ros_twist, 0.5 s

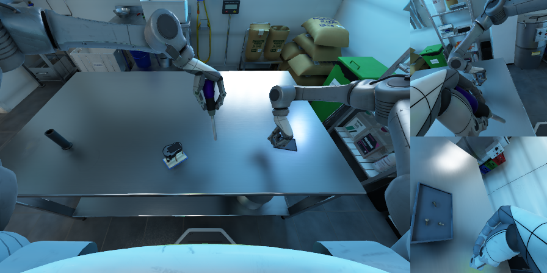R 546 -323 55, -15 33 -93, -81 -57 -8, 0, tips 19 45 122, 20 57 122, 7 48 68, -11 47 60. L 515 -17 320, -36 -6 -93, -31 95 6, 20, tips 16 -34 132, 27 -71 134, 7 -70 133, -12 -46 60. Base. Head 0 52. Camera 133 -2 651, 61 0 -79, 0 -100 0

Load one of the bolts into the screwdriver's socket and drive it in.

right_twist: {linear: {x: -0.070, y: 0.170, z: 0.048}, angular: {x: 0.41, y: 0.43, z: -0.35}}
right_gripper: {position: 0.000}
right_thumb: {thumb_x: 0.000, thumb_y: 0.000, thumb_z: 0.000}
right_index: {index_x: 0.000, index_y: 0.000, index_z: 0.000}
right_middle: {middle_x: 0.000, middle_y: 0.000, middle_z: 0.000}
right_ring: {ring_x: 0.000, ring_y: 0.000, ring_z: 0.000}
left_twist: {linear: {x: 0.000, y: 0.001, z: 0.000}, angular: {x: 0.00, y: 0.00, z: 0.00}}
left_gripper: {position: 0.006}
left_thumb: {thumb_x: 0.000, thumb_y: 0.000, thumb_z: 0.000}
left_index: {index_x: 0.000, index_y: 0.000, index_z: 0.000}
left_middle: {middle_x: 0.000, middle_y: 0.000, middle_z: 0.000}
left_ring: {ring_x: 0.000, ring_y: 0.000, ring_z: 0.000}
cmd_vel: {linear: {x: 0.000, y: 0.000}, angular: {z: 0.000}}
head: {pan: 0.00, tilt: 0.00}
